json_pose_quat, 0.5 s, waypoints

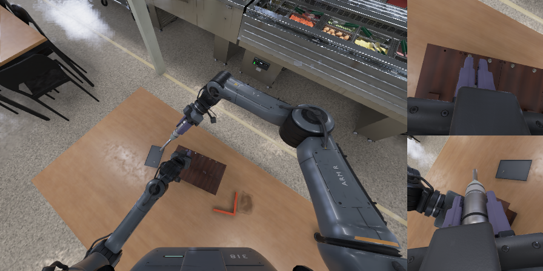R 483 108 365, -45 68 -58, 88 24 -41, 34. L 408 86 207, 57 -24 -79, -36 -93 2, 8. Base. Head 0 68. Camera 217 0 937, 38 0 -93, 0 -100 0
{"right": {"position": [0.483, 0.108, 0.365], "rotation": [0.447, -0.609, -0.647, -0.104], "gripper": 0.034}, "left": {"position": [0.408, 0.086, 0.207], "rotation": [0.070, 0.930, -0.168, 0.319], "gripper": 0.008}, "base": [0.000, 0.000, 0.000], "head": [0.001, 1.186]}

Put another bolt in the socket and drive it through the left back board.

{"right": {"position": [0.468, 0.122, 0.382], "rotation": [0.314, -0.685, -0.657, -0.014], "gripper": 0.000}, "left": {"position": [0.399, 0.083, 0.184], "rotation": [0.072, 0.917, -0.202, 0.336], "gripper": 0.009}}
